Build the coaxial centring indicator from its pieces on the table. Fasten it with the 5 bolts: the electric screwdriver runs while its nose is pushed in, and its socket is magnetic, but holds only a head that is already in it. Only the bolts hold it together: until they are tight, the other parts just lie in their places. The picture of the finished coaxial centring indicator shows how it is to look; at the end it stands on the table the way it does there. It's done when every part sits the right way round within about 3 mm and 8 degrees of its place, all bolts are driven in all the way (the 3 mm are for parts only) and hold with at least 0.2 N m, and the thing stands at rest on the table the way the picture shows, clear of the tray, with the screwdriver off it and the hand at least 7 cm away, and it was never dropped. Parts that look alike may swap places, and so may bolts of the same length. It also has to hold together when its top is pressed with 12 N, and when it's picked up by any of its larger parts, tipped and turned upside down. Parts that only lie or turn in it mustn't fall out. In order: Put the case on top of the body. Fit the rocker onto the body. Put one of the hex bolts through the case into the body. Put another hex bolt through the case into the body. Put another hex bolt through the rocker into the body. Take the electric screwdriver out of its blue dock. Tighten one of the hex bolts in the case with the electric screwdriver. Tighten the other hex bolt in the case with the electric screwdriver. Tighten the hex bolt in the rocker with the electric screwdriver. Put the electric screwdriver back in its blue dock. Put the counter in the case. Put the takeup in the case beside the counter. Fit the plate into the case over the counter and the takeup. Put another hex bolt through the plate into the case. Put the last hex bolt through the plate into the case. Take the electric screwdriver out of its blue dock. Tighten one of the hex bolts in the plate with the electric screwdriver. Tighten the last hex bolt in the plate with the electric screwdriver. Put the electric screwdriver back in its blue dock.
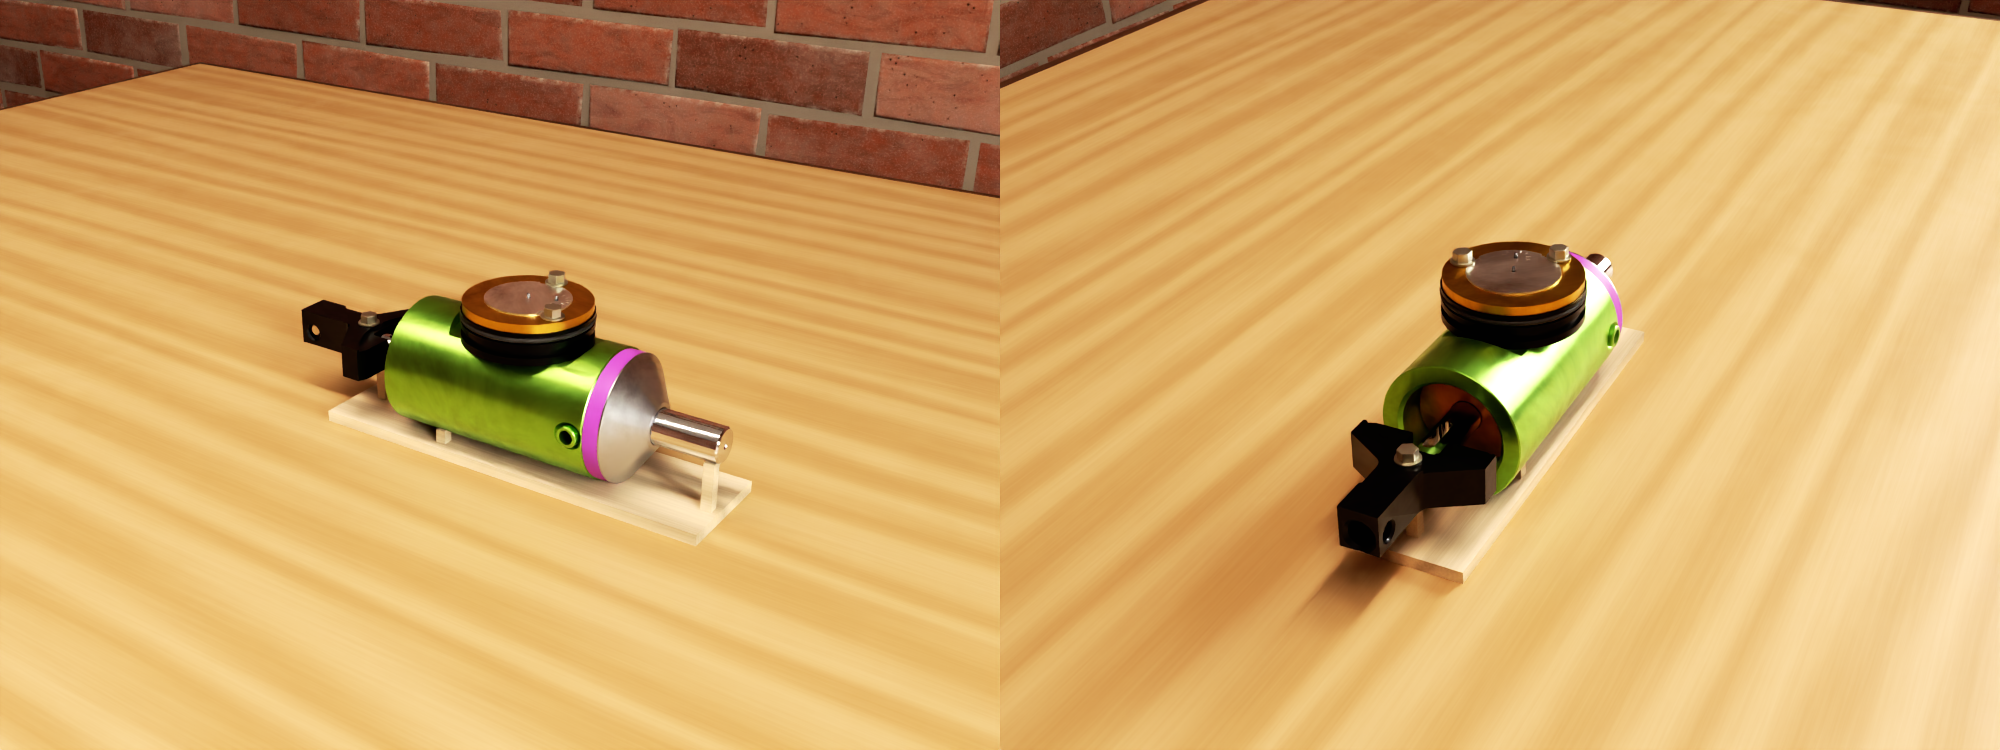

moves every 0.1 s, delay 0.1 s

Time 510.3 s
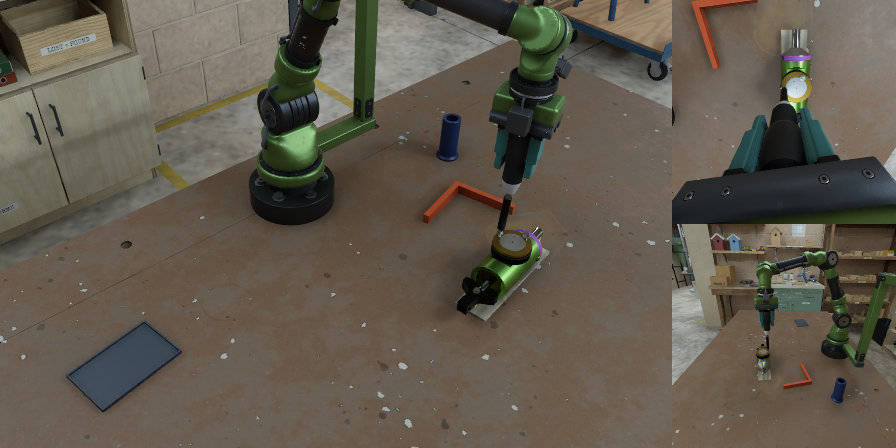C541 R570661469499600500585501448037e499592499

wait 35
R500500500
R500501500
R500502500
R500502500
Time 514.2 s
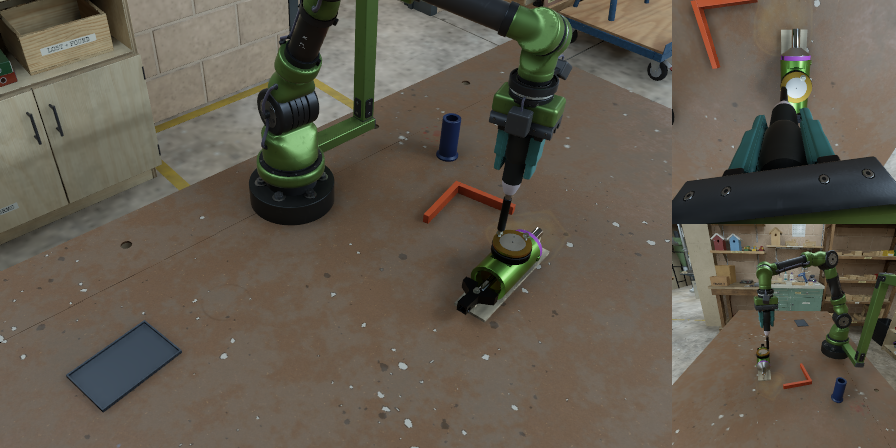C541 R570661469499600500585501448037e499592499

R500502500
R500502500
R500502500
R500502500
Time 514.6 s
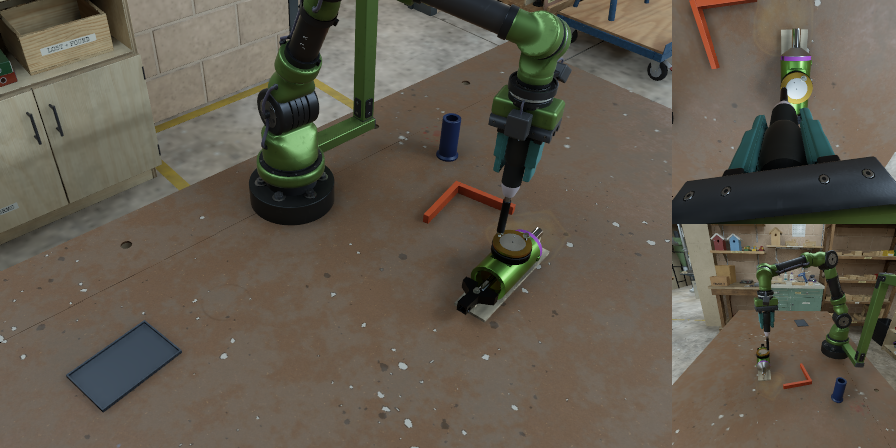C541 R570662469499600500585501448037e499592498

R500504500
R500503500
hold
hold
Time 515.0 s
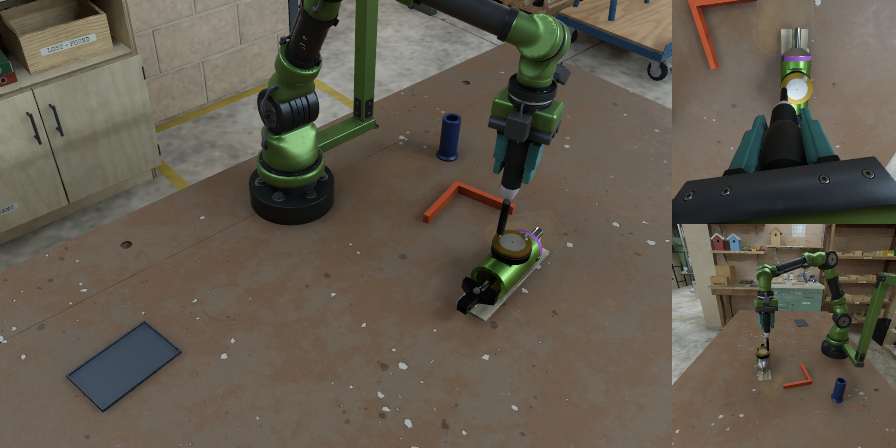C541 R570663469499600500585501448037e499592498

R500502500
hold
hold
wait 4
R500502500
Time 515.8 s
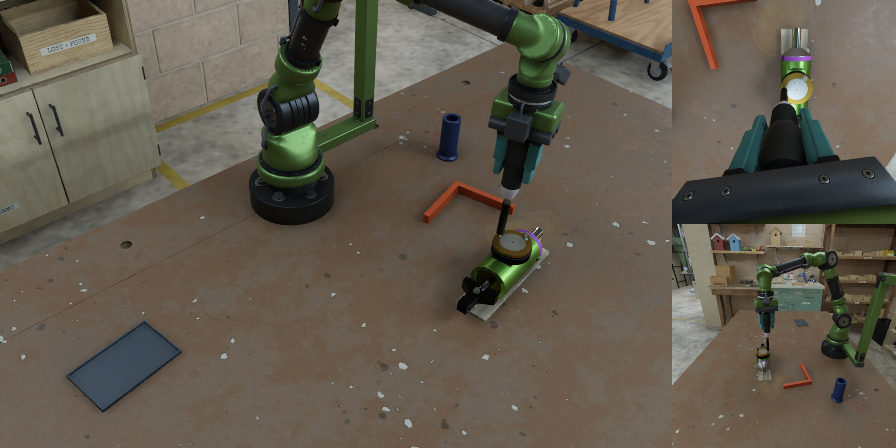C541 R570663469499600500585501448037e499593498

hold
R500503500
hold
R500503500
R500503500
hold
R500503500
hold
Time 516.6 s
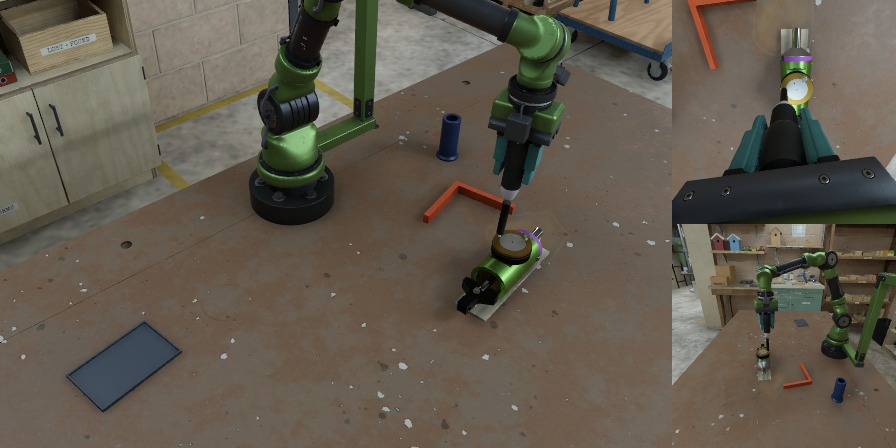C541 R570664469499600500585501448037e500593498

R500504500
hold
hold
R500503500
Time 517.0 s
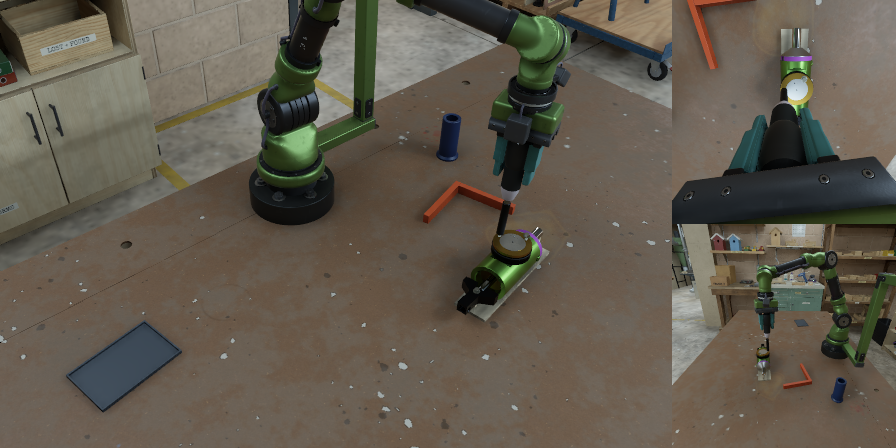C541 R570664469499600500585501448037e500593498

hold
R500503500
hold
R499503500
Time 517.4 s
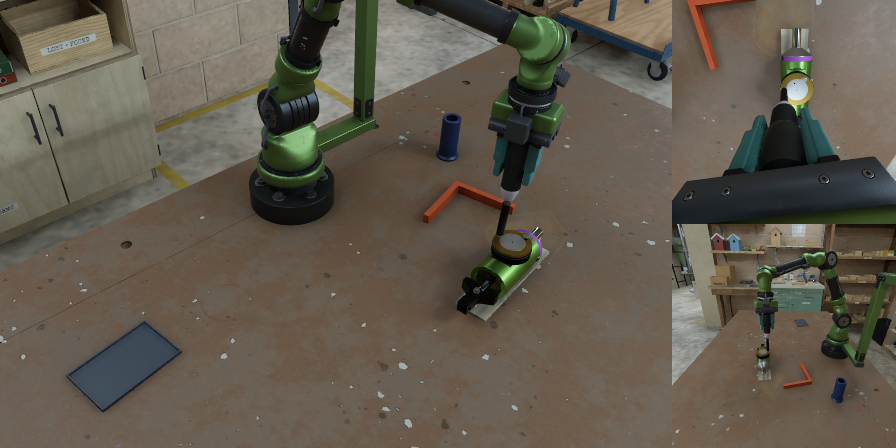C541 R570664469499600500585501448037e500593498

hold
hold
R500503500
R500504500
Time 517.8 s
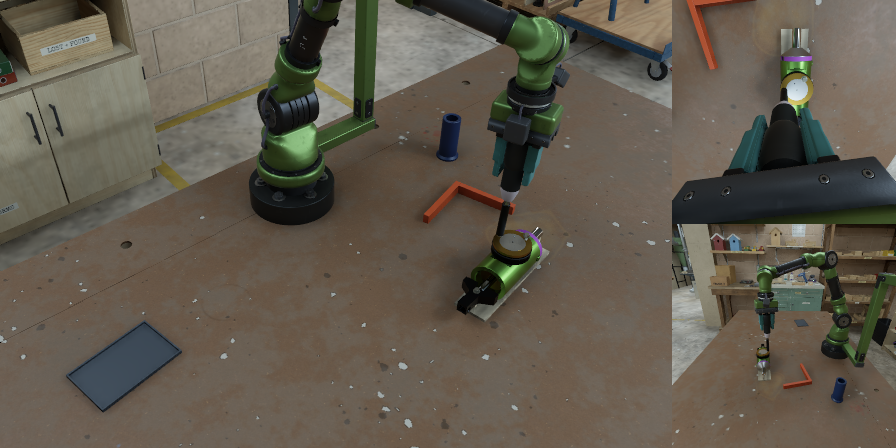C541 R570664469499600500585500448037e499593498

hold
R500504500
hold
R500504500
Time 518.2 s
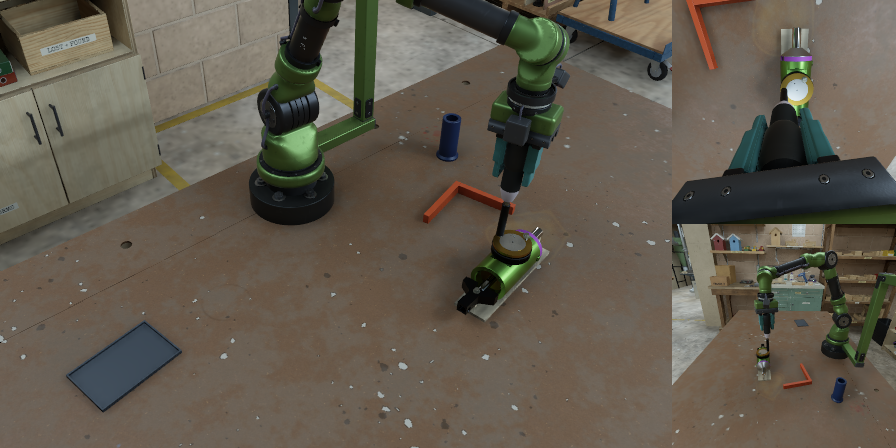C541 R570665469499600500585501448037e500593498

hold
hold
hold
hold
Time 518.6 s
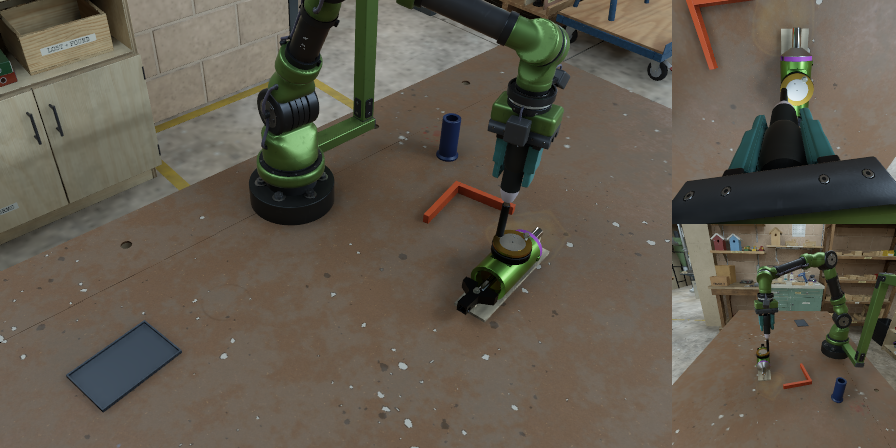C541 R570665469499600500585501448037e500593498

R499504500
hold
hold
R500503500
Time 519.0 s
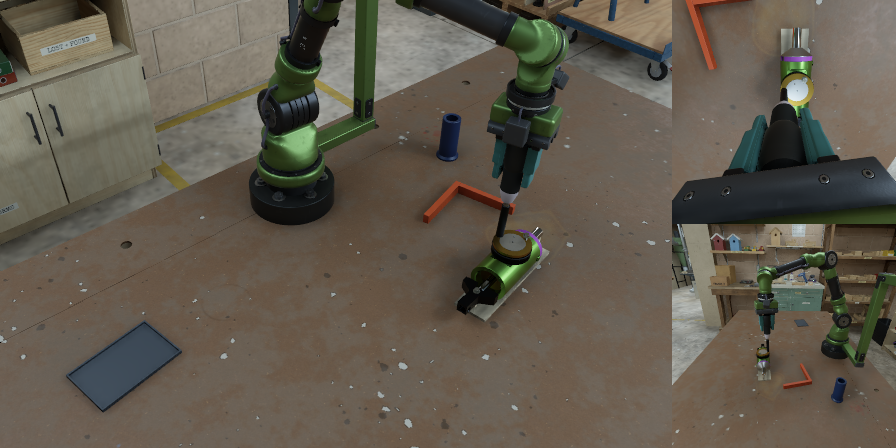C541 R570665469499600500586500449037e499593498

hold
R500504500
hold
R500504500
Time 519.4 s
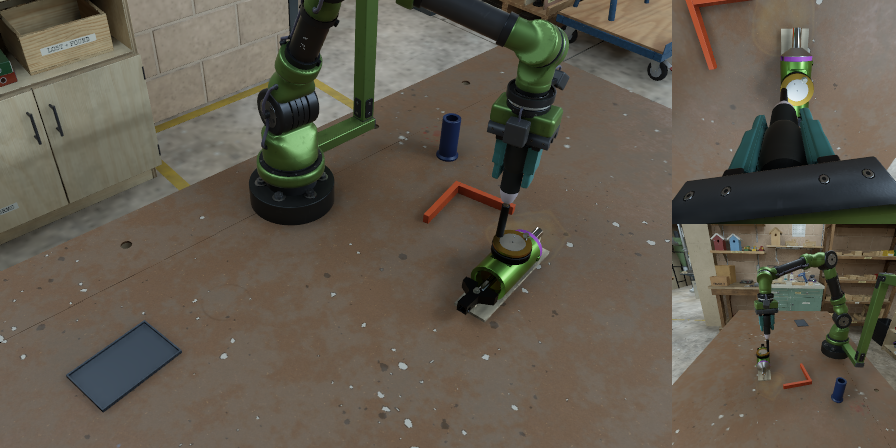C541 R570665469499600500585501448037e500593498

hold
R500504500
hold
R500505500
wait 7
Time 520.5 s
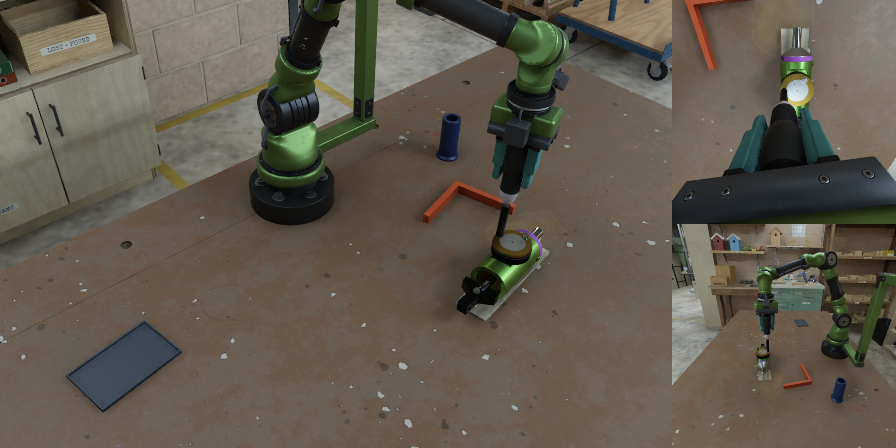C541 R570666469499600500585501448037e500593498

hold
R500503500500499500500
R500499501500497500500
R500496501500496500500
R500494501
R500493500
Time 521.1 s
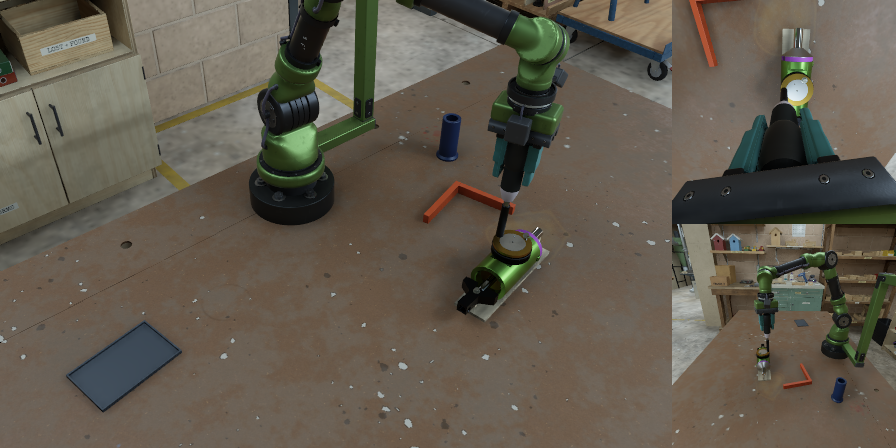C541 R570664469499600499587501451037e500593498

hold
R500496500
hold
hold
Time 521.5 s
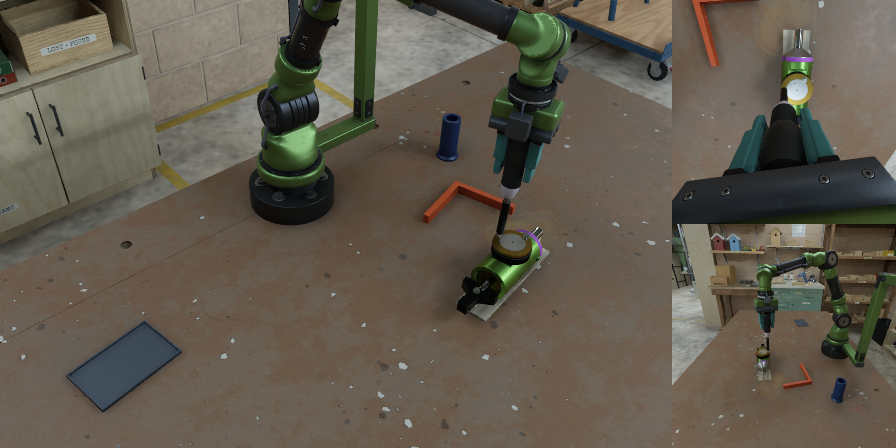C541 R570663469499600500587501451037e499592498

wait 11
R500493499
R501485499
R512484498500499500500
R526490496500498500500
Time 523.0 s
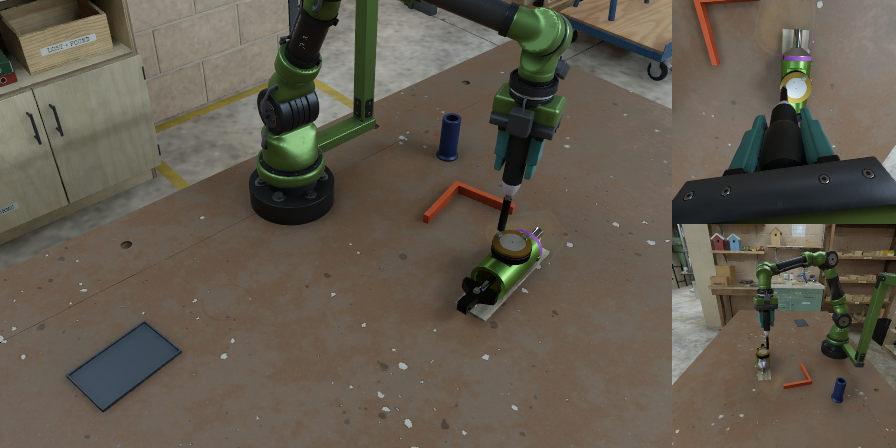C541 R570659469499600500587501452037e501593498

R528499495500498500500
R520504496500498499500
R510505498
R504503499
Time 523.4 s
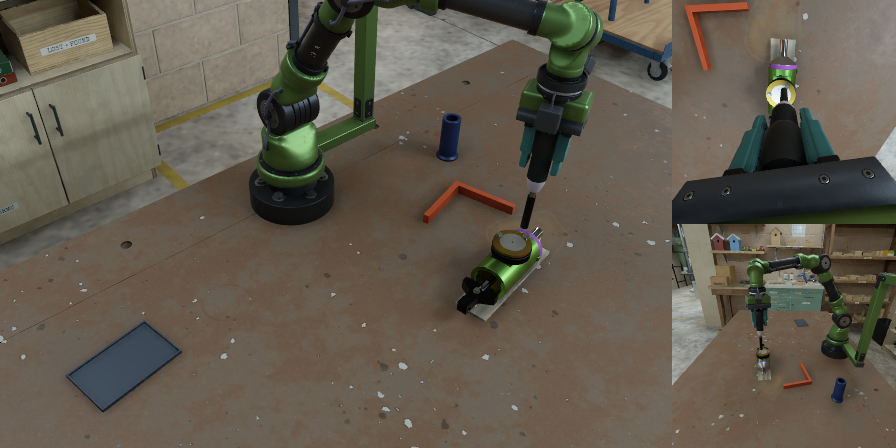C541 R580659467499600500589500454037e508597494

R501502500
hold
hold
R500499499
